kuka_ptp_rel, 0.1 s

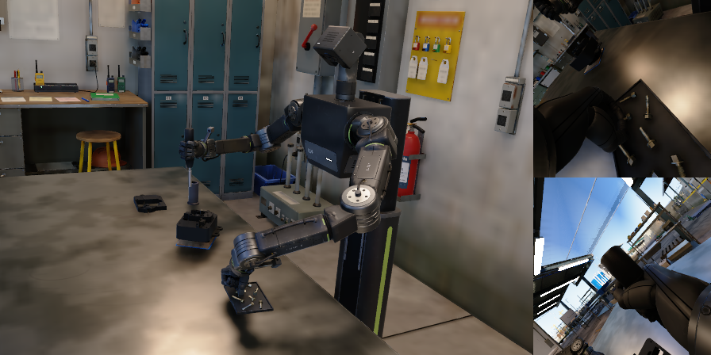R joints -7 59 -1 108 163 -33 -16, 476 -251 282, 8 99 9, 98 -9 15, 0, tips 30 54 86, 16 29 62, 4 28 61, -7 24 59, -17 23 58. L joints 53 47 -73 68 111 -66 -90, 504 252 0, 0 0 -100, 9 100 0, 0, tips 14 -34 88, 16 -45 90, 5 -36 57, -8 -34 51, -17 -34 46. Torso joints 712. Base. Camera 1020 1390 699, -43 -86 -28, -90 43 6

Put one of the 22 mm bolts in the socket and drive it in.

L: SET_middle({middle_x 0.0, middle_y 0.0, middle_z -1.7})
L: SET_ring({ring_x 0.0, ring_y 0.0, ring_z -1.0})
